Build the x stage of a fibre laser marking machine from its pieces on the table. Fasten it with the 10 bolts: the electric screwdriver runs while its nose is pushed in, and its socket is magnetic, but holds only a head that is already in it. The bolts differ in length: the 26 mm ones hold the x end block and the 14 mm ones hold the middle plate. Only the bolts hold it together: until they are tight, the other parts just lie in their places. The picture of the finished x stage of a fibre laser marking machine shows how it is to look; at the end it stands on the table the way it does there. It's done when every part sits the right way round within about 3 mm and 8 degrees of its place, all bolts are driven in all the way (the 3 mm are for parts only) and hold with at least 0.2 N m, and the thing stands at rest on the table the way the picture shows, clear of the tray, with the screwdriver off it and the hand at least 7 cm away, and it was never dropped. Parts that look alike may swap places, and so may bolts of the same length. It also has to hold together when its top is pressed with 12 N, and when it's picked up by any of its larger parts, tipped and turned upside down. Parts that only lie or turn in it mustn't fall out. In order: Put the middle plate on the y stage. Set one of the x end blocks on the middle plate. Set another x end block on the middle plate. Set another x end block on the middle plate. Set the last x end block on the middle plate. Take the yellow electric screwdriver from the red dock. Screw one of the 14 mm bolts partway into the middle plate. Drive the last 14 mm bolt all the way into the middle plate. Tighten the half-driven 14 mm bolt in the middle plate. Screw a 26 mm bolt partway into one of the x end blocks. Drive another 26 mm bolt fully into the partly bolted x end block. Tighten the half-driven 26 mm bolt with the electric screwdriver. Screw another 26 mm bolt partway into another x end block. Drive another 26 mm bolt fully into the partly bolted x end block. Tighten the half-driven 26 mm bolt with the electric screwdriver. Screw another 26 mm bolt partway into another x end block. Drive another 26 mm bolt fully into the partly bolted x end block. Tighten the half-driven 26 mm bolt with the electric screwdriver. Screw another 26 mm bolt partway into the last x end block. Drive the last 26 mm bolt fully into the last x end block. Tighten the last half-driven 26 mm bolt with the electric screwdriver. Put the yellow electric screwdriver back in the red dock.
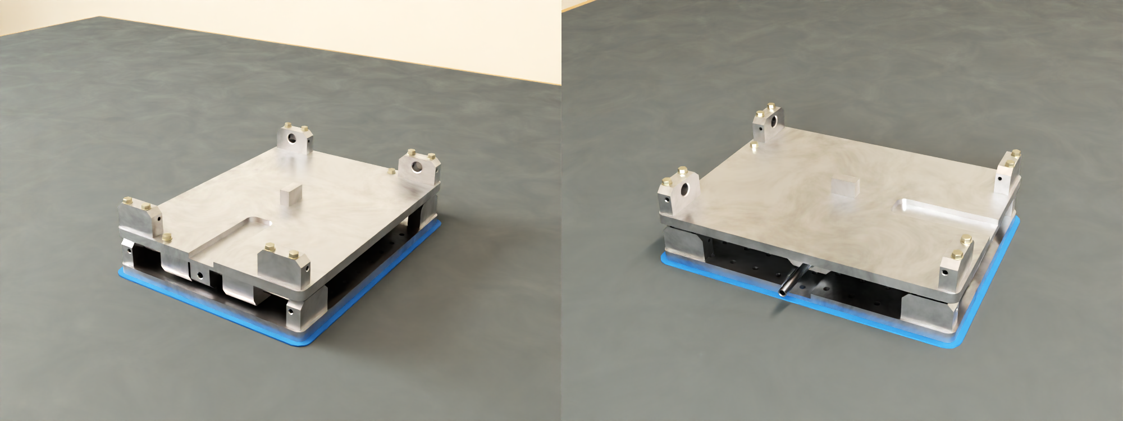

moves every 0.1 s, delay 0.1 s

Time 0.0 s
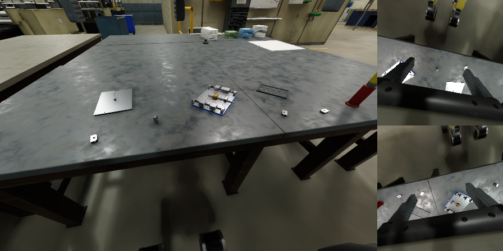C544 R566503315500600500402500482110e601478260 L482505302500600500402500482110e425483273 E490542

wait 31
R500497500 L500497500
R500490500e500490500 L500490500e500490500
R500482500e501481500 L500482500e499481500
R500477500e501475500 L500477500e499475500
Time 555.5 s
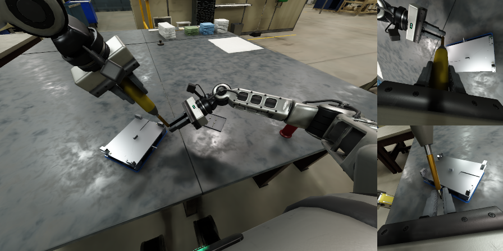C548 R483591330416547473469499595013e590560305 L466553323523590538419539456034e396498258 E482547

R512496504 L481495470495500516500
R513497504 L480495469494500517500e505480489
R512500505494502495500 L481497471494500516500
R511504508486507488500 L483498472495500515500
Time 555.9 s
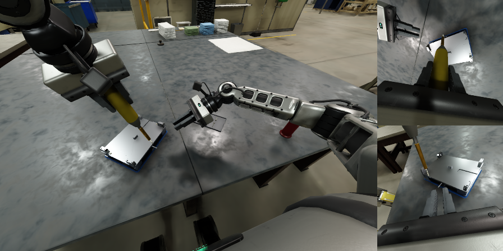C548 R489590332417548472470504595013e592559305 L457552311500595531413515454034e397491254 E482547

R509506510483510483500 L485501477496500512500
R509507509482512482500 L489505483497500509500
R509507509483513482500 L494505490498500505500
R509507510484514481500 L498502496
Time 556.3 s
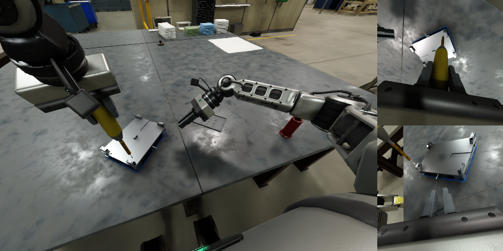C548 R493593336426561471492534594013e591554308 L453554303487596526412501453034e398488252 E482547

R509506510485515481500
R510506510486517482500
R510506510487518482500
R510506510488518482503e493486508
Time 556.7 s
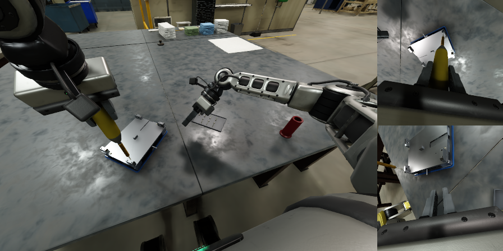C548 R497596340439574473526551582013e588549311 L452554303487596526412501453034e398489252 E482547

R510506510489519482500 L500499500500500501500
R510506510490520482496
R510505510491521483500
R510505511492521483500
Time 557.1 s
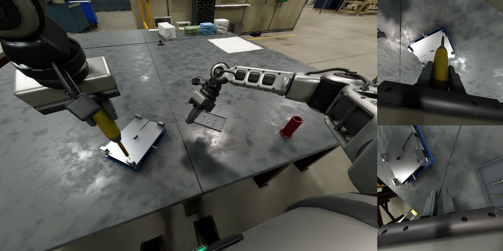C548 R501598345452585477562551560012e585543314 L452554303486595526412500453034e399488252 E482547

R510506511494522484500
R510506511495523484500
R510506510496523485500
R510505510497524485503
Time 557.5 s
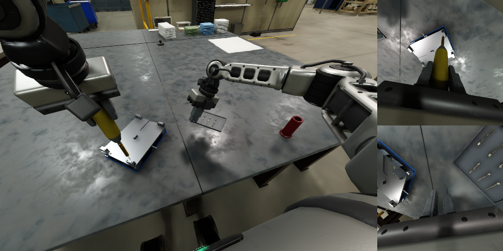C548 R506601349467593483588537530012e582540316 L452554303486595526412500453034e399488253 E482547

R510505511498524485500
R510505511499525486496
R511505511500525487500
R510505511502525488500
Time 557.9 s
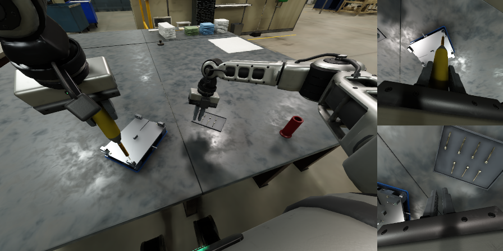C548 R511603354483598491598517494011e578537318 L452554303486595526412500453034e399488252 E482547

R509505510503524488500
R509506509503523489500
R507508508503519492500
R506511506502514494500
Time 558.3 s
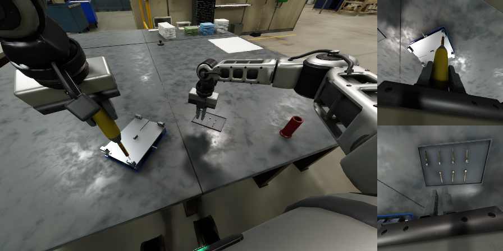C548 R514606358497600498592503462011e574536319 L452554303486595526412500453034e399488253 E482547

R504510504502509496500
hold
R500501499
hold
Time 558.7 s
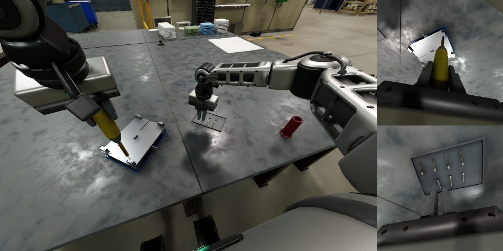C548 R515609359500600500589500454011e573537320 L452554303486595526412500453034e399488253 E482547

hold
R500500500
hold
hold
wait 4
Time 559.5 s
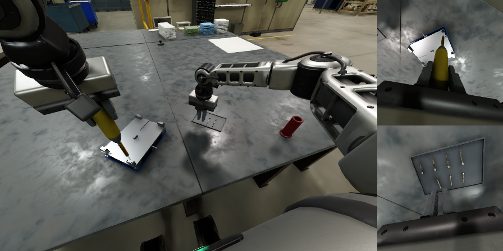C548 R515609359500600500589500454011e573537320 L452554303486595526412500453034e399488252 E482547

hold
hold
hold
hold
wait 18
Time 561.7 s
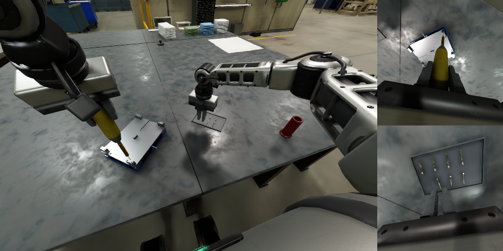C548 R515609359500600500589500454011e573537320 L452554303486595526412500453034e399488252 E482547

hold
hold
hold
hold
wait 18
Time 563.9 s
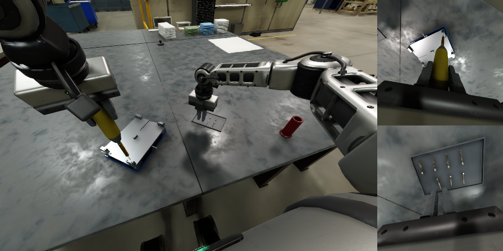C548 R515609359500600500589500454011e573537320 L452554303486595526412500453034e399488252 E482547

hold
hold
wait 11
R501502502500499500500 L501500499
R503506504500496500500 L502502496
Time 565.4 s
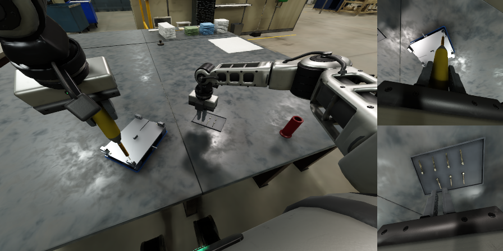C548 R515609359500600500589500455011e573537320 L452554303486595526412500453034e399488253 E482547

R504509505499494500500 L503503495
R503508504499495500500 L502503498
R502507503500496500500e498499501 L501502500
R501506502 L500502500e501498499
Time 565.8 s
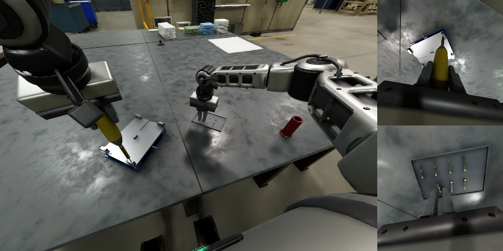C548 R517612361500600499592500461011e572538320 L453555302486595526412500453034e399489253 E482547

R501504501500499500500 L499501500
R500504500 L500501500
R500505500 L500502499
hold
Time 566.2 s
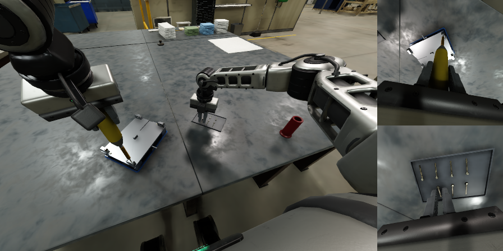C548 R517614362500600499593500463011e571538320 L453556302486595526412500453034e399488253 E482547

L500500500
R501501501500500500489
L500499500
hold
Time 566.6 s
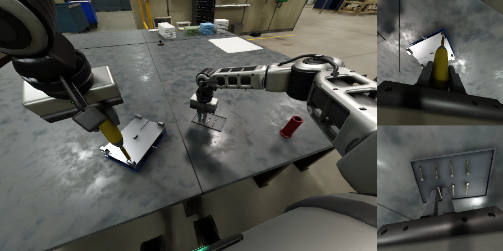C548 R517614362500600499593500463002e571538320 L453557302486595526412500453034e399488253 E482547

R500501500
hold
hold
hold
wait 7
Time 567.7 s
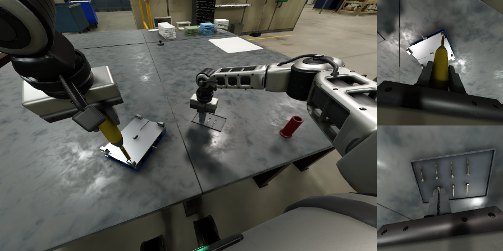C548 R517614362500600499593500463002e571538320 L453557302486595526412500453034e399488253 E482547

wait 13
L500500500
L500503500
L500506500
L500507500
L500505501
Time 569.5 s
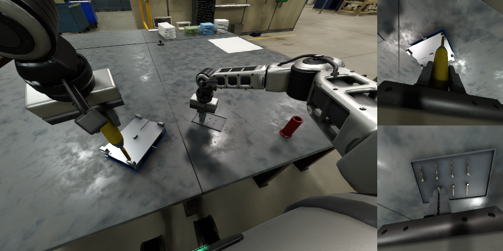C548 R517614362500600499593500463002e571538320 L453559302486595526412500453034e399489254 E482547

L500504501
L500502500
L500502500
L500501500
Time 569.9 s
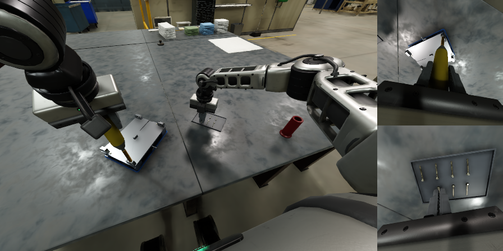C548 R517614362500600499593500463002e571538320 L453561302486595526412500453034e399490255 E482547

hold
L500500500
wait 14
R499495499500498501500 L500501500
R498487497499495502500 L500503500
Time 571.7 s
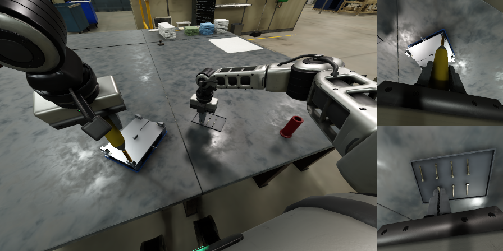C548 R517614362500600499593500463002e572538320 L453561302486595526412500453034e399490255 E482547

R495484495497489505500 L500504500
R493488493496484507500 L500505500
R491492491496481509500 L500505500
R490494489496479511500
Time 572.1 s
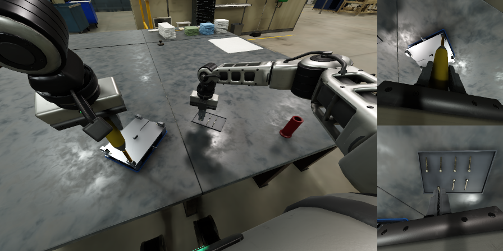C548 R514608359492600495598507481002e574537319 L453562302486595526412500453034e399490255 E482547

R489495488497477513500
R488495488498476514500
R489495488500476514500
R489496488501477515500
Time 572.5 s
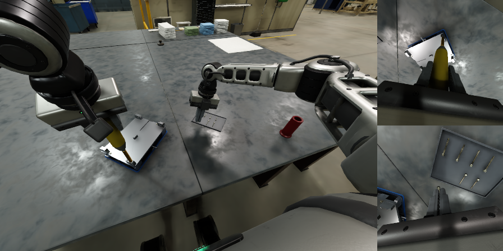C548 R509606354476596486595526515002e578540318 L453562302486595526412500453034e399490255 E482547

R489495488502477515500
R489495488502477515500
R489494488504478516500
R490495489505479517500
